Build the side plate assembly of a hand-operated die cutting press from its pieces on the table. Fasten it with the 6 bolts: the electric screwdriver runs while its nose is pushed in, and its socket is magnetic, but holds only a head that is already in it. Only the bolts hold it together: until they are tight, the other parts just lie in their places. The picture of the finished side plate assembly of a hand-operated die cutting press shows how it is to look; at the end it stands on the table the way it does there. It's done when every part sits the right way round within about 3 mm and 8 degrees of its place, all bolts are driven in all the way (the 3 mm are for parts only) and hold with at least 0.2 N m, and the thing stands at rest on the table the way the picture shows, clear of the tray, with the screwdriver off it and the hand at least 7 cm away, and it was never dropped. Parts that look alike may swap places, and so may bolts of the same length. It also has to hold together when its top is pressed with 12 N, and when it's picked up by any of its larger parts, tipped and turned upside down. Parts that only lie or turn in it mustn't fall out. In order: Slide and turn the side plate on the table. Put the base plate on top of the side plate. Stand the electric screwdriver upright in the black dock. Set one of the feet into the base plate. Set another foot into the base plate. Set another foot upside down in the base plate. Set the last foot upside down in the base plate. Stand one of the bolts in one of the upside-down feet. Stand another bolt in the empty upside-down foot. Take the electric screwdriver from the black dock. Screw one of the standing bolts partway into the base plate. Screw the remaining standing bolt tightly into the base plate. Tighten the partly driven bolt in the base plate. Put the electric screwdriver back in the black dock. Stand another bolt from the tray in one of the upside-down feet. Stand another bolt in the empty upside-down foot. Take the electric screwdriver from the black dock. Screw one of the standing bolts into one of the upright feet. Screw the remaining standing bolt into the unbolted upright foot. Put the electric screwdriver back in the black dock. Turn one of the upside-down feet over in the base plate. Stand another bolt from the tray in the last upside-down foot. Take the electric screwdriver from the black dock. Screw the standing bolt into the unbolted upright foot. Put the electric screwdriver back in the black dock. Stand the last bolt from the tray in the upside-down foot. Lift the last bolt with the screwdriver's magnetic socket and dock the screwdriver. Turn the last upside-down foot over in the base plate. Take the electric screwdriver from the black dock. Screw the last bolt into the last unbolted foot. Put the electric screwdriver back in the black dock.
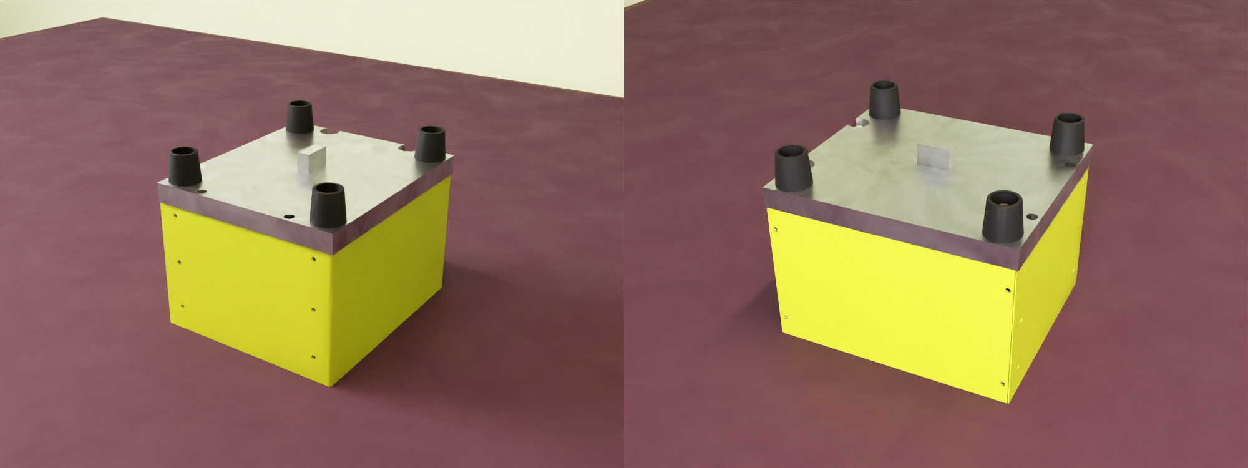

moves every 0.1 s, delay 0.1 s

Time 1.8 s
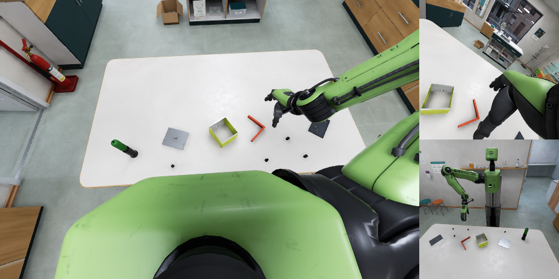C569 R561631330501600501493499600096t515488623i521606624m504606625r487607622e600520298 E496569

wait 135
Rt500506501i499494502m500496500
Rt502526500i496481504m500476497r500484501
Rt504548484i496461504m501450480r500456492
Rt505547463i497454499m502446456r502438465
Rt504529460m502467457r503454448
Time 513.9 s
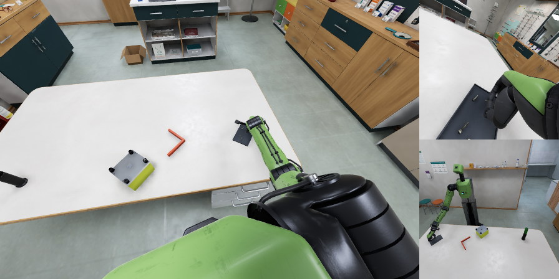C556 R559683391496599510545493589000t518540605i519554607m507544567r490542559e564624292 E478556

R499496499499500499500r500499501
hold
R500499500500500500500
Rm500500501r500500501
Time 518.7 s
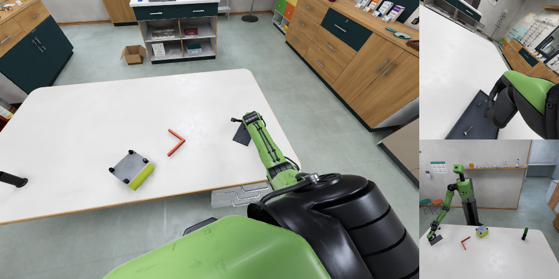C556 R552678393501600507532493594000t518540606i519554608m507544569r490541561e560624294 E478556

R471487509499484493500
R473486508499484493500
R474486507500484493500
R474485507500484493500
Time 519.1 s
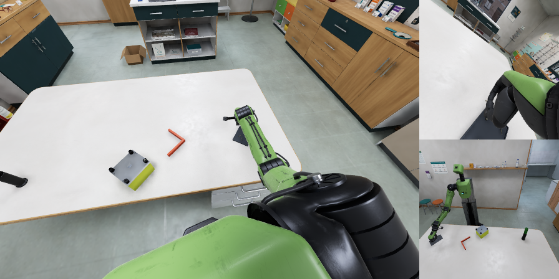C556 R540672397510599507508492599000t518540606i519554608m507544569r490541561e554624297 E478556

R473484508500484493500
R473482509501484493500
R474483508501484492500
R475482508502484492500
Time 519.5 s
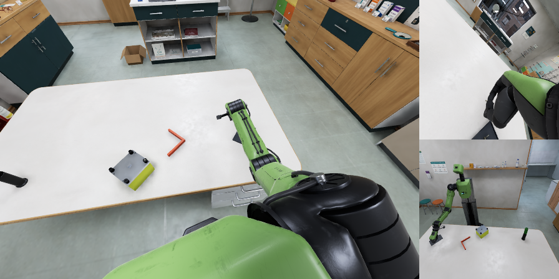C556 R530665400519597511484492598000t518540606i519554608m507544569r490541561e547623301 E478556

R476480508502485492500
R476479507502485492500
R475479507502485492500
R475480507503485493500
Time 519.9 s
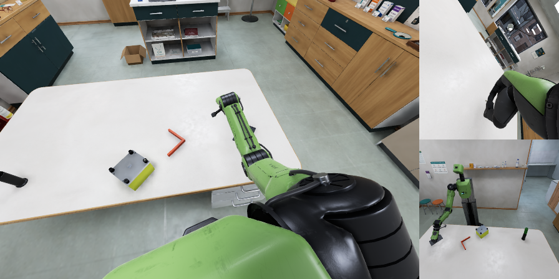C556 R520657404528594519460493592000t518540606i519554608m507544569r490541561e540621304 E478556

R478481507503486493500
R483484505502489494500
R488488504502492496500
R493493502501495498500
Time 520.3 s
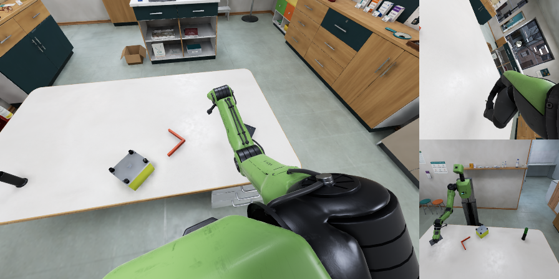C556 R511649407533590529443495582000t518540606i519554608m507544569r490541561e534618307 E478556

R496497501
R499499500500499500500
hold
R500500500500500500500
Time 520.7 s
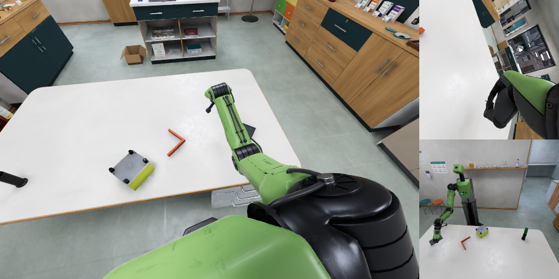C556 R509647408534589531439495579000t518540606i519554608m507544569r490541561e532618308 E478556

R500500500 B499500501
R496500500 B496500508
R488500500500498501500 B491500520
R477499499500495501500 B486500533
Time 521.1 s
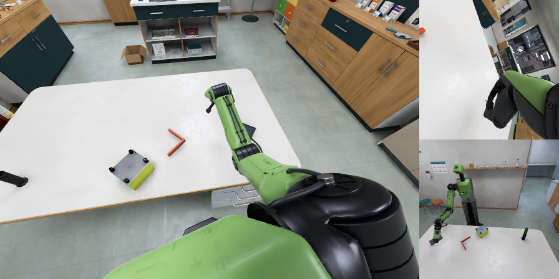C556 R508647408534589531439495579000t518540606i519554608m507544569r490541561e532618307 E478556

R470499498500494501500 B480499544
R467499498500493501500 B475499555
R469499498500494501500 B471498563
R473499497500495501500 B469498570
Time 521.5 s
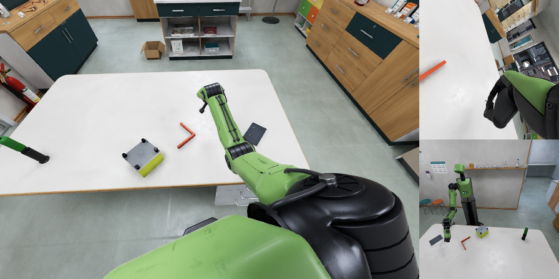C556 R497647408530589533433495574000t518540606i519554607m507544569r490541561e526616308 E478556

R476499497500495501500 B466498574
R482499498500496501500 B465497577
R487500497 B464497579
R493499498 B465497576
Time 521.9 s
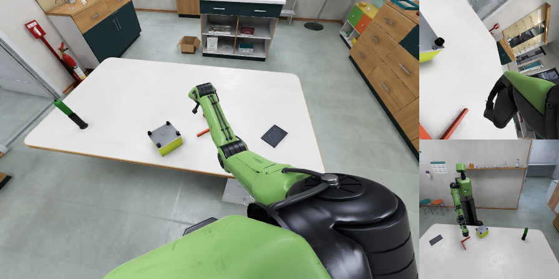C556 R487647407526590535428494569000t518540606i519553607m507544569r490541561e520615309 E478556

R501500500 B466498571
R507500501 B469498567
R512500502500502500500 B472498561
R514500502500503500500 B476499552
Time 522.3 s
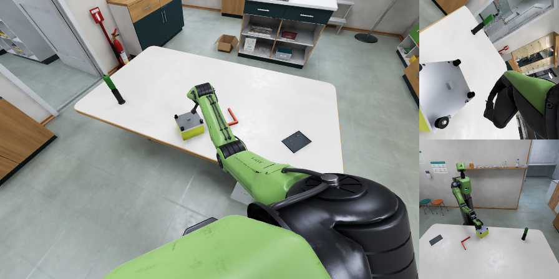C556 R486647407526590535428494569000t518540606i519553607m507544569r490541561e520615309 E478556

R520501502500504499500 B481499541
R527501502500505499500 B486499530
R530501503500506499500 B492499519
R532501502500506499500
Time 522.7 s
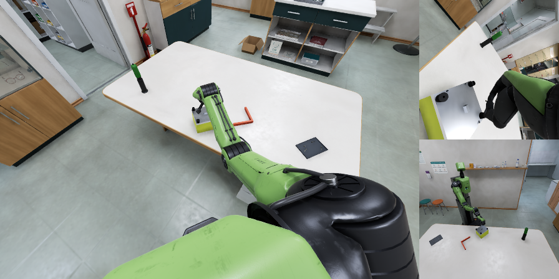C556 R495647408529590534432494573000t518540606i519553607m507544569r490541561e524616309 E478556

R531501502500506499500
R524501501500505499500
R514500500
R507500499500501499500
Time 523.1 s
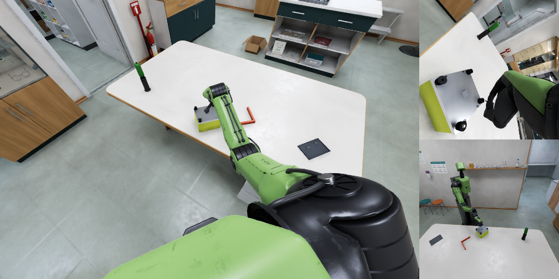C556 R507647408533589531438495578000t518540606i519553607m507544569r490541561e531618308 E478556

hold
hold
R500500500
hold
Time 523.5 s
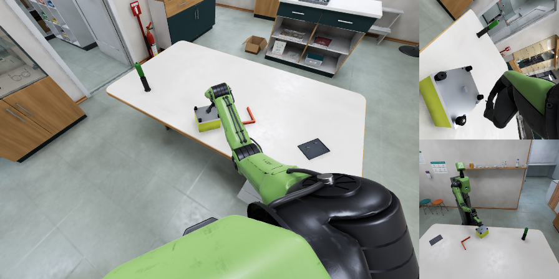C556 R509647408534589531439496579000t518540606i519553607m507544569r490541561e532618308 E478556

hold
hold
R497501499500498499500
R494503497501496498500
R490506493502494497500t501501499
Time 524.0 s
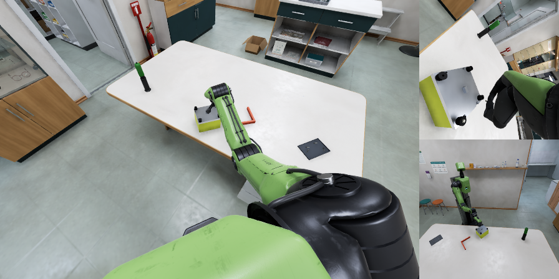C556 R508647408534588532437496578000t518540606i519553607m507544569r490541561e532618308 E478556

R485508490503491496500
R481509488505488495500
R478510486505487494500
R478510484506486494500
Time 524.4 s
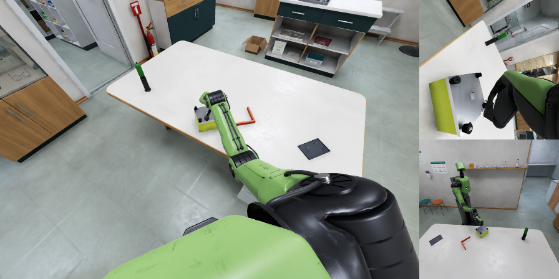C556 R501651404534584542426496568000t518540606i519553607m507544569r490541561e530621303 E478556

R477509483506486494500t500501500
R479508484506487494500
R481507487505489495500
R485506489504492497500
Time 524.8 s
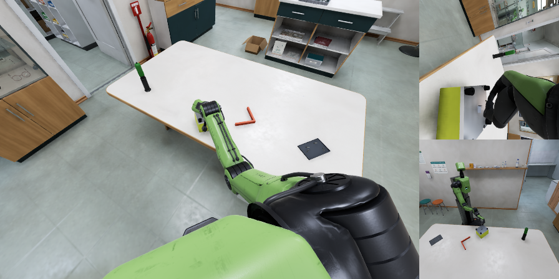C556 R492654398532577555414499552000t518540606i519553607m507544569r490541561e526626295 E478556

R490503492503495498500
R495501495
hold
hold
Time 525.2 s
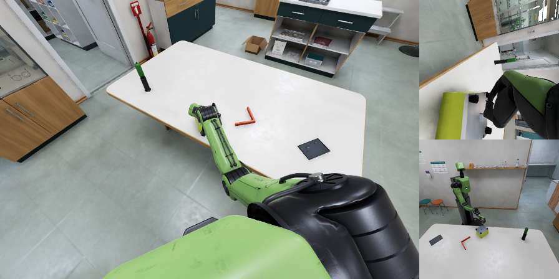C556 R489655395530574560411499546000t518540606i519553607m507544569r490541561e524628291 E478556

hold
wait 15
Rt499501499
hold
hold
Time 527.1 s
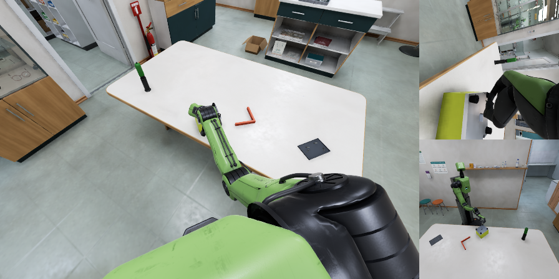C556 R489655395530574560411499546000t518540606i519553607m507544569r490541561e524628291 E478556

hold
hold
hold
R500501500
R500502499
